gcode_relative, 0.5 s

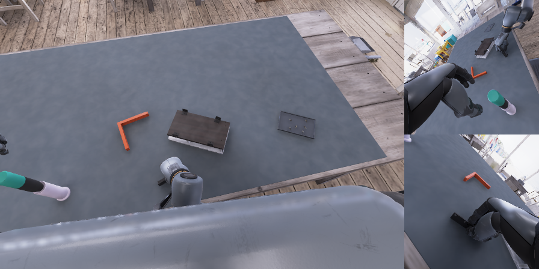R 296 75 23, 0 0 -100, 91 41 0, 0, tips 17 40 123, 24 54 125, 6 54 124, -14 42 57. L 325 475 280, 0 0 -100, -58 82 0, 55, tips 17 -11 123, 27 -82 125, 6 -83 124, -16 -83 121. Base. Camera 113 -8 689, 45 -6 -89, -12 -99 0

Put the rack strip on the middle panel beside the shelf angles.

T1 G91 G1 X47.7 Y-34.9 Z54.5 A0.1 B0.0 C6.9 S0.0
T1 M100 (index) 0.0 -0.5 -1.1
T2 G91 G1 X0.0 Y0.0 Z0.0 A0.0 B0.0 C0.0 S55.6
